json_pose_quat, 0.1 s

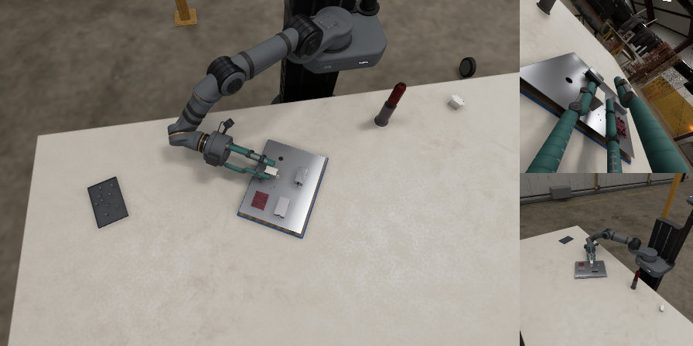R 517 -294 68, 48 87 -9, 4 8 100, 44. Base. Camera 935 -365 1002, -40 4 -92, 14 99 -2
{"arm": {"position": [0.517, -0.294, 0.068], "rotation": [0.169, 0.183, 0.715, 0.654], "gripper": 0.044}, "base": [0.000, 0.000, 0.000]}

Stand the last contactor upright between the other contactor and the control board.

{"arm": {"position": [0.520, -0.276, 0.096], "rotation": [0.190, 0.148, 0.744, 0.623]}}
